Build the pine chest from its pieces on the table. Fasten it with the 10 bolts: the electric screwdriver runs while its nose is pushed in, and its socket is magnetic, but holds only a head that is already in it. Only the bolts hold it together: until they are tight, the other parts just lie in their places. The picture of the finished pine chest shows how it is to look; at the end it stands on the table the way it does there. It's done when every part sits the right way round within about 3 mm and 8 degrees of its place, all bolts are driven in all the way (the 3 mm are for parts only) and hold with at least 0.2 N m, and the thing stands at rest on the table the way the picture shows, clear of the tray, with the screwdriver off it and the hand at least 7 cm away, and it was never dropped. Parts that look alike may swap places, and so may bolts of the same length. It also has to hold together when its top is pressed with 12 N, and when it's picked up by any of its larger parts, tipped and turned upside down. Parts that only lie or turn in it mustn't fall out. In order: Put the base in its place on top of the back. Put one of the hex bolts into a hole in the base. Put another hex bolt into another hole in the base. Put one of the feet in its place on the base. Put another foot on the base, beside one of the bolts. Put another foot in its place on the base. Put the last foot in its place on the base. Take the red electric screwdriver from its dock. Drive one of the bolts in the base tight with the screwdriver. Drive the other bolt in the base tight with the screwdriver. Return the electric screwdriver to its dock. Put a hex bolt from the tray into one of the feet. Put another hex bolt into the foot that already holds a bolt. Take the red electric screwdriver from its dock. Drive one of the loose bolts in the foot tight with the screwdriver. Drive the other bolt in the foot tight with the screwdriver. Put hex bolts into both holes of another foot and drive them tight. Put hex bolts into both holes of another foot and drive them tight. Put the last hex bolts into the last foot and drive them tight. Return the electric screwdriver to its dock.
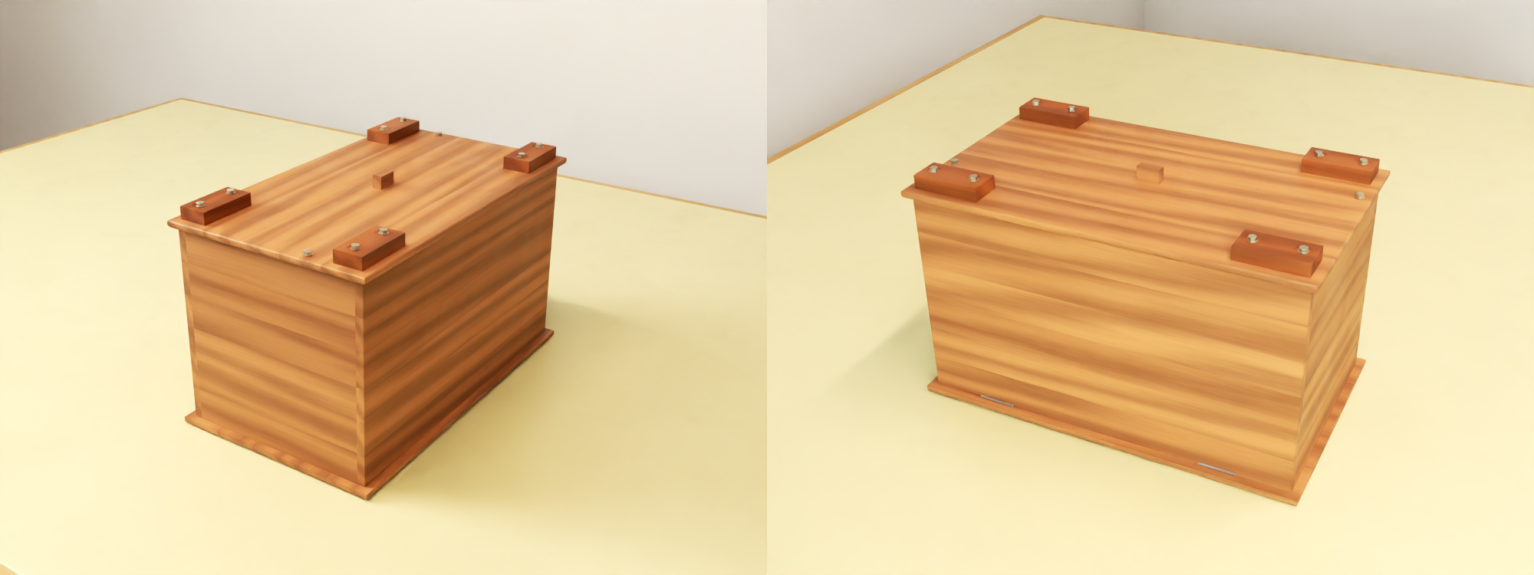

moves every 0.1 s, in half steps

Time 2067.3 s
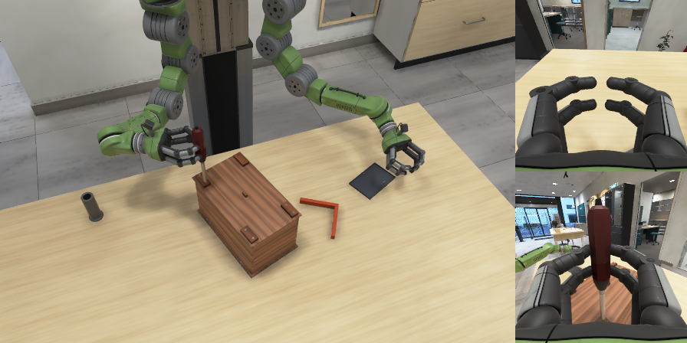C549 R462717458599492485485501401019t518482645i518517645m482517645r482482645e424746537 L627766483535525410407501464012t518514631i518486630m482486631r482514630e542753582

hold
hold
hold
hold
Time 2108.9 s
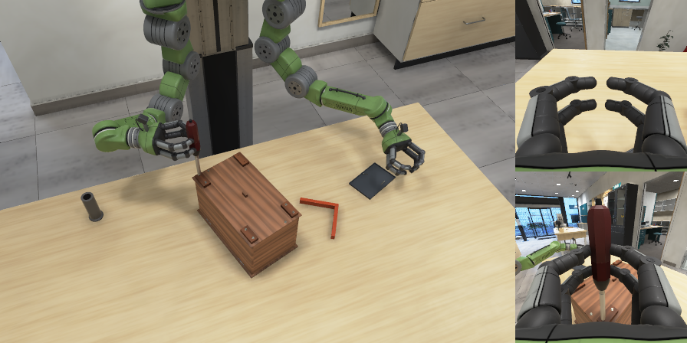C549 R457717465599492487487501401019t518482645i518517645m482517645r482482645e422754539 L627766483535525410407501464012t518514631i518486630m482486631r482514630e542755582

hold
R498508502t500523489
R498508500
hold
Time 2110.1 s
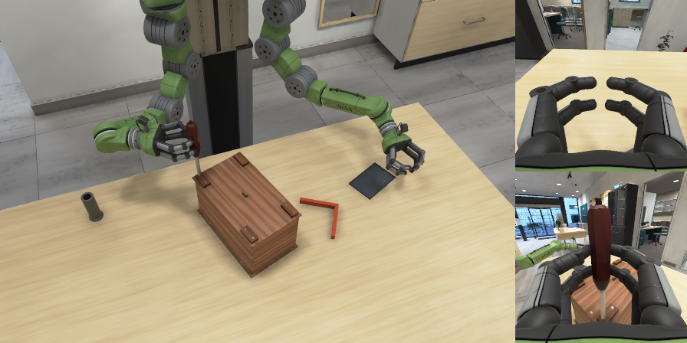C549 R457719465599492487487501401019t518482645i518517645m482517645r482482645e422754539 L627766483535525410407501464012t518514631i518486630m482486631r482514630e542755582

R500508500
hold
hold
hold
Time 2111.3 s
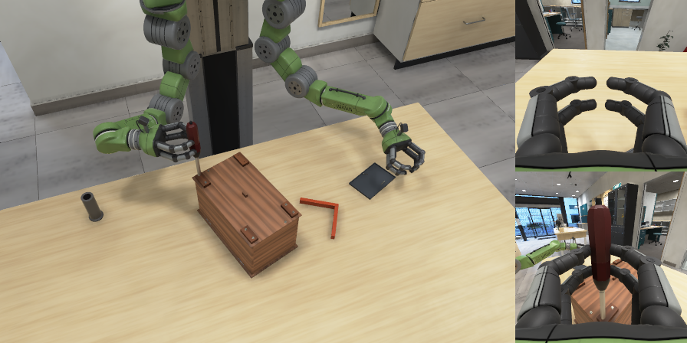C549 R457719465599492487487501401019t518482645i518517645m482517645r482482645e423754539 L628766483535525410407501464012t518514631i518486630m482486631r482514630e542755582

hold
R498508500
hold
R500508500
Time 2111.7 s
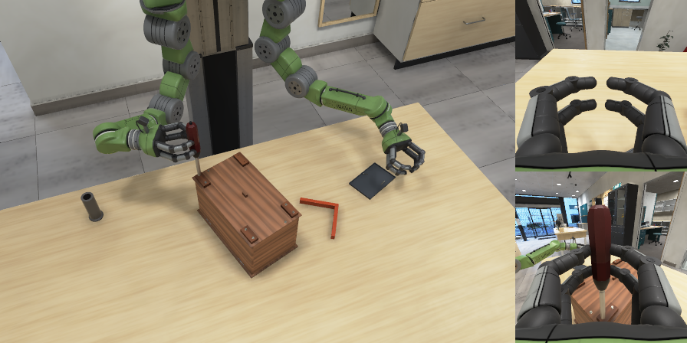C549 R457719465599492487487501401019t518482645i518517645m482517645r482482645e423754539 L628766483535525410407501464012t518514631i518486630m482486631r482514630e542755582

hold
hold
R498508502
hold
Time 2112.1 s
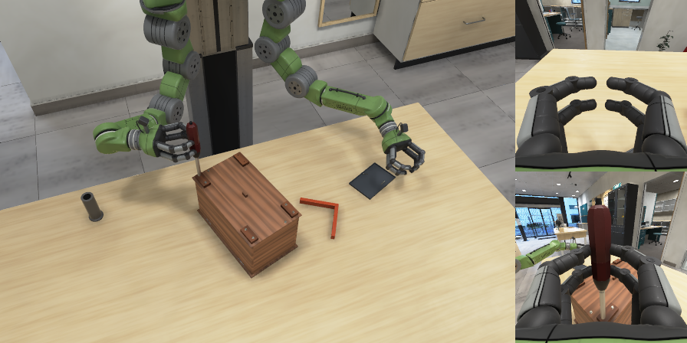C549 R457719465599492487487501401019t518482645i518517645m482517645r482482645e423755539 L628766483535525410407501464012t518514631i518486630m482486631r482514630e542755582

hold
R500510500
hold
hold
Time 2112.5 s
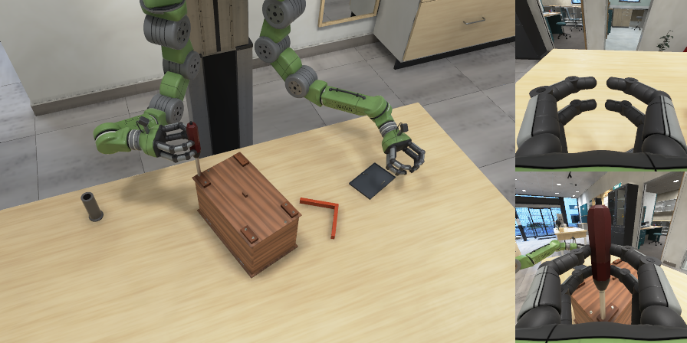C549 R457720465599491487487501401019t519482645i518517645m482517645r482482645e423755539 L628766483535525410407501464012t518514631i518486630m482486631r482514630e542755582

R498508500502500500500
hold
hold
hold
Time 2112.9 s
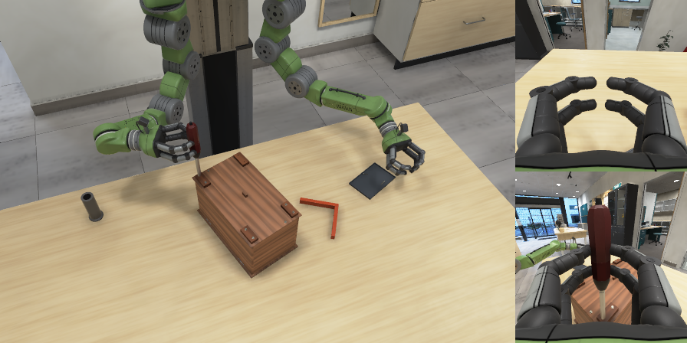C549 R457720465599491487487501401019t519482645i518517645m482517645r482482645e423755539 L627766483535525410407501464012t518514631i518486630m482486631r482514630e542755582

R500508502
hold
R498510502
hold
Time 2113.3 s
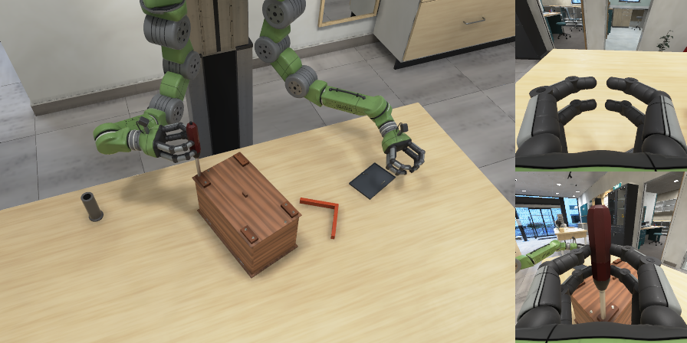C549 R457720465599491487487501401019t519482645i518517645m482517645r482482645e423755539 L628766483535525410407501464012t518514631i518486630m482486631r482514630e542755582

R498508500
hold
R500508500
hold
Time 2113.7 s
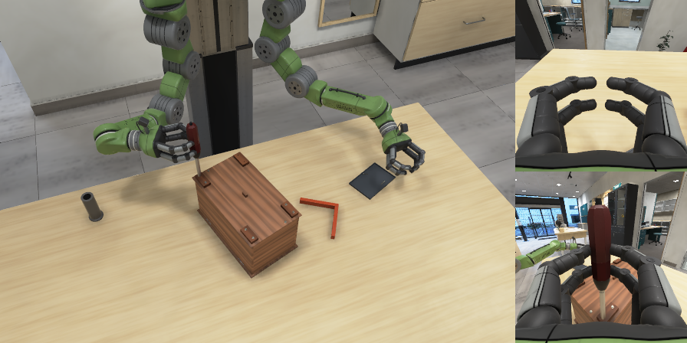C549 R457720465599491487487501401019t519482645i518517645m482517645r482482645e423755539 L628766483535525410407501464012t518514631i518486630m482486631r482514630e542755582

hold
hold
R498510500
R498510500t500521491i501463478m501463479r501532484
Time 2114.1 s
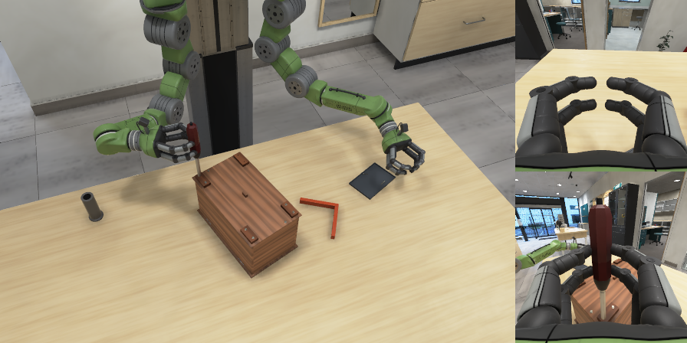C549 R457720465599491488488501401020t519482644i518518646m482518646r482482645e423755539 L628766483535525410407501464012t518514631i518486630m482486631r482514630e542755582

hold
Ri501465480m501465480r501533483
Rt500523489
hold
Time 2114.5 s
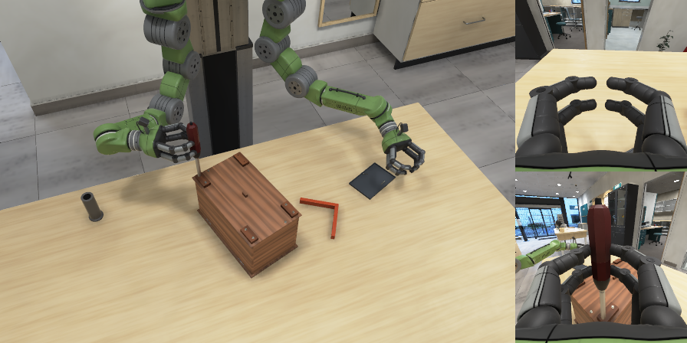C549 R457720465599491487487501401020t519481645i518517645m482518646r482482645e423755539 L628766483535525410407501464012t518514631i518486630m482486631r482514630e542755582

Ri501466481r501534482e495532491
Ri501466481m501465481r501534482 Le502500500
Ri501466481m501465481r501534482e499516496
R498508500
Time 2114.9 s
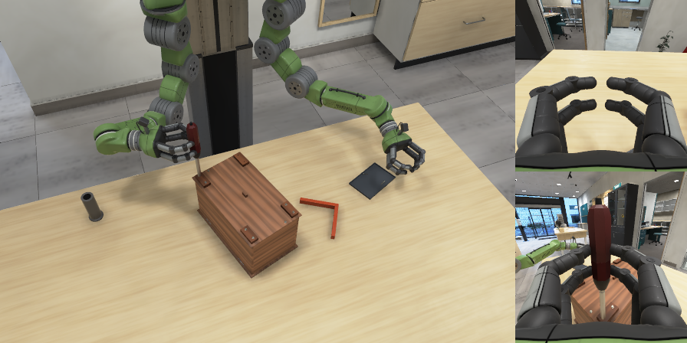C549 R457720465599491487487501401020t519481645i518517645m482518646r482482645e422758538 L627766483535525410407501464012t518514631i518486630m482486631r482514630e542755582

R498506502
R498500500
R498494500
R500492500
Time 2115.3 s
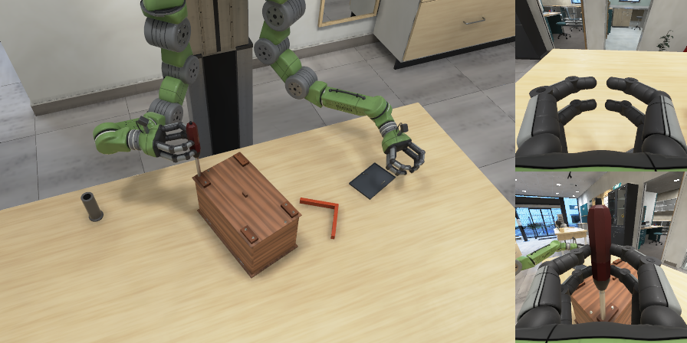C549 R457719465599492487487501401020t519482645i518517645m482518646r482482645e422758537 L628766483535525410407501464012t518514631i518486630m482486631r482514630e542756582

R500490502
R497486504
R497482504
R499480504
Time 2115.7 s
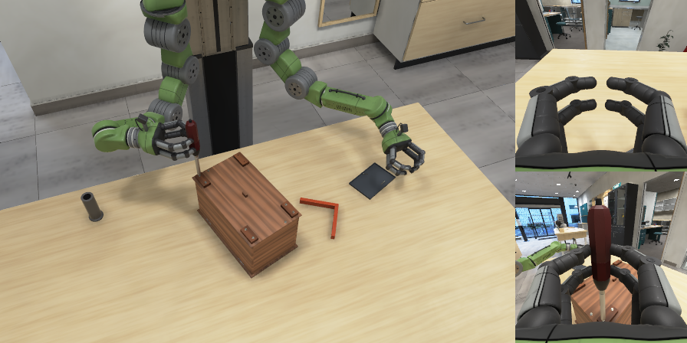C549 R457717465599492487487502401020t519482645i518517645m482518646r482482645e422758537 L627766483535525410407501464012t518514631i518486630m482486631r482514630e542756582

hold
R500494502
hold
hold
hold
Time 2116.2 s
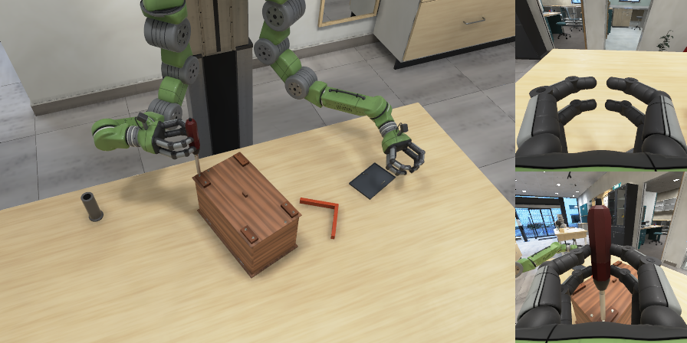C549 R457716465599492487487502401020t519482645i518517645m482518646r482482645e421757536 L627766483535525410407501464012t518514631i518486630m482486631r482514630e542756582

hold
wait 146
R500496502 L500496502
R500486502 L500486502e502486498
R499468504e500474498 L500470502e502470498
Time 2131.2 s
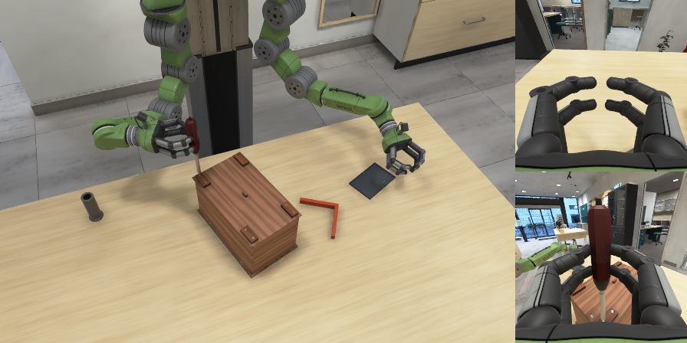C549 R457715465599492487487502401020t519482645i518517645m482518646r482482645e421756536 L627765483535525410407501464012t518514631i518486630m482486631r482514630e542755582

R499452504e500458498 L500454502e502454498
R499446504e500448500 L499446504e502446498
R500446502e500444500 L499444504e502444498
R500452502e500452500 L498454502e502452498
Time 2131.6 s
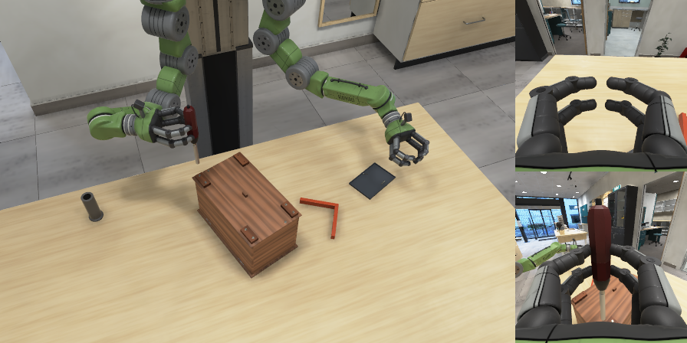C549 R457703465599492487487502401020t519482645i518517645m482518646r482482645e421746536 L627753483535525410407501464012t518514631i518486630m482486631r482514630e542745582

R500466502m500466481 L500466502
R500482502 L500484502
hold
hold
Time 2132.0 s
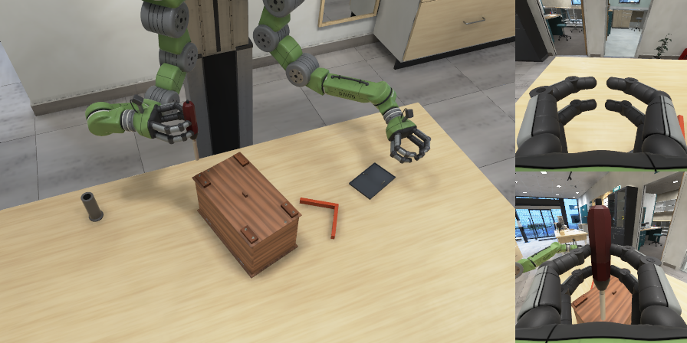C549 R457700465599492487487502401020t519482645i518517645m482518646r482482645e421743536 L627751483535525410407501464012t518514631i518486630m482486631r482514630e542742582

hold
hold
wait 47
R496494501498502500500 L497500504504504499500
R488488498498504500500 L495502505509508495500
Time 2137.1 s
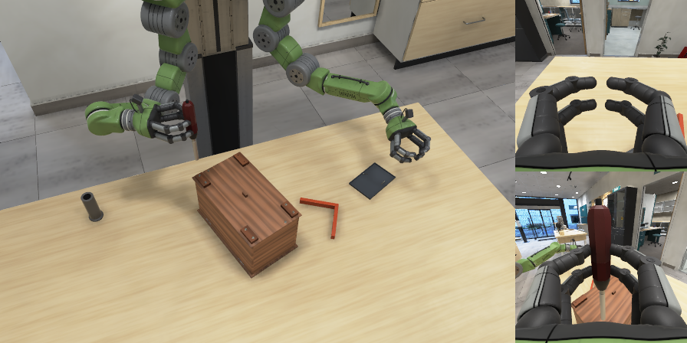C549 R457700464599492486486501401020t519482645i518517645m482518646r482482645e421743536 L627751483533526410406502466012t518514631i518486630m482486631r482514630e542741582

R477476492500510500500 L492506509516516490500
R462460486500516500500 L490512513527526484500
R449446479500520500500 L485518518538538480500
R437436474500522500500 L478522523544546477500
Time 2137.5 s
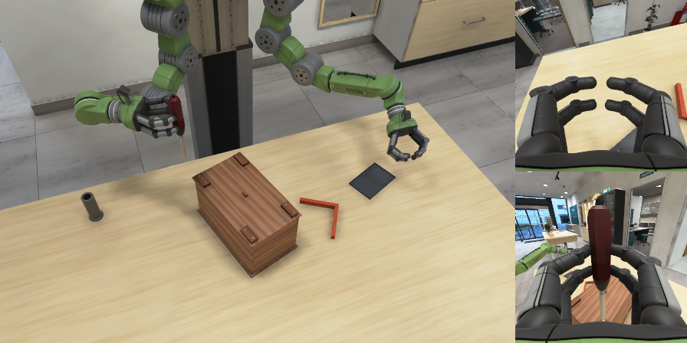C549 R450693461597492477477501403020t519482645i518517645m482518646r482482645e418741533 L625754485522539410403517484012t518514631i518486630m482486631r482514630e546739580

R438434472500522500500 L473530528547550475500
R445440475498522498500 L467538531547552473500
R459452481498518498500 L464544533545556475500t500499500i500501500m500501500r500499500
R473468490500514500500 L462548532544558477500
